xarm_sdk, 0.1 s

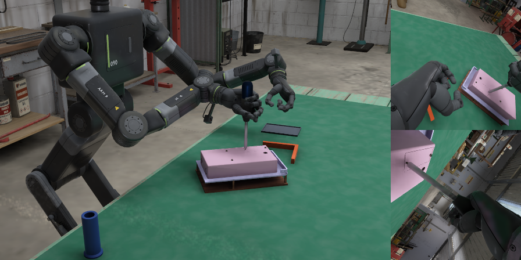R 559 24 221, 70 -70 -9, 70 71 -10, 0, tips 16 44 123, 24 52 126, 6 50 124, -10 37 75, -23 36 72. L 543 257 172, -18 -81 -56, -97 7 22, 8, tips 17 -30 107, 18 -63 108, 7 -44 74, -10 -40 66, -21 -39 59. Base. Camera 1081 -1256 719, -46 81 -37, 87 49 -1
right.set_servo_cartesian([559.1, 24.3, 221.1, -133.3, 82.4, -178.0])
right.set_gripper_position(0)
right.move_thumb(16.5, 44.1, 122.8)
right.move_index(24.3, 51.8, 125.8)
right.move_middle(5.9, 50.0, 123.9)
right.move_ring(-9.9, 37.4, 74.6)
right.move_little(-22.8, 36.0, 72.1)
left.set_servo_cartesian([542.6, 256.6, 171.9, 159.0, -53.0, -77.0])
left.set_gripper_position(69)
left.move_thumb(17.1, -30.5, 106.9)
left.move_index(17.9, -62.8, 107.8)
left.move_middle(6.5, -43.7, 74.5)
left.move_ring(-10.0, -39.9, 65.7)
left.move_little(-21.4, -39.1, 59.4)
base.move(0.0, 0.0, 0.0)

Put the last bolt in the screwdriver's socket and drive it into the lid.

right.set_servo_cartesian([559.9, 24.0, 218.5, -135.1, 82.1, -179.9])
right.move_thumb(18.1, 50.2, 120.7)
right.move_index(22.4, 45.7, 123.0)
right.move_middle(5.6, 48.2, 122.6)
right.move_ring(-10.2, 40.4, 64.9)
right.move_little(-21.1, 38.8, 59.1)
left.set_servo_cartesian([543.2, 256.4, 171.5, 158.9, -53.0, -76.9])
left.set_gripper_position(71)
left.move_thumb(17.2, -30.2, 106.9)
left.move_index(17.6, -62.8, 107.8)
left.move_middle(6.5, -43.7, 73.8)
left.move_ring(-10.0, -39.8, 65.7)
left.move_little(-21.1, -39.4, 59.3)
base.move(-0.1, 0.1, 0.0)
